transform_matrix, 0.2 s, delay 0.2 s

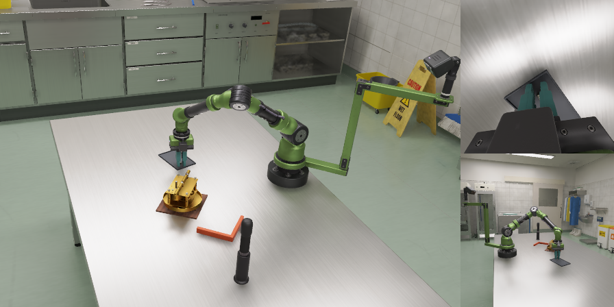R 126 -431 18, 0 1 -100, 59 -81 -1, 13. Camera 1715 333 1079, -82 -28 -50, -36 93 7
matrix: 0.810 0.586 0.002 0.126 0.586 -0.810 0.008 -0.431 0.006 -0.005 -1.000 0.018; gripper: 0.013

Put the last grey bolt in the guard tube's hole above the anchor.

matrix: 0.809 0.587 -0.003 0.127 0.587 -0.809 0.002 -0.431 -0.001 -0.003 -1.000 0.013; gripper: 0.009
